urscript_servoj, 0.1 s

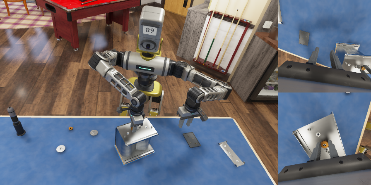R joints 116 5 -118 79 -60 73 -54, 468 6 958, 2 -2 -100, -89 -46 -1, 25. L joints 94 56 -74 102 -84 108 -104, 432 268 1022, 0 0 -100, 47 -88 0, 37. Torso joints 368. Base. Camera 1137 60 1759, -77 -6 -63, -16 98 11
servoj([2.0207, 0.0857, -2.0575, 1.3836, -1.0513, 1.2775, -0.9460]) # right
rq_move(197) # right
servoj([1.6390, 0.9687, -1.2975, 1.7772, -1.4616, 1.8852, -1.8218]) # left
rq_move(170) # left
set_torso([0.368])
set_base([0.000, 0.000, 0.0000])

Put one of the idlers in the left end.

servoj([2.0195, 0.0831, -2.0609, 1.3857, -1.0597, 1.2755, -0.9496]) # right
rq_move(255) # right
servoj([1.6391, 0.9673, -1.2978, 1.7755, -1.4620, 1.8855, -1.8223]) # left
set_base([0.000, 0.000, 0.0003])
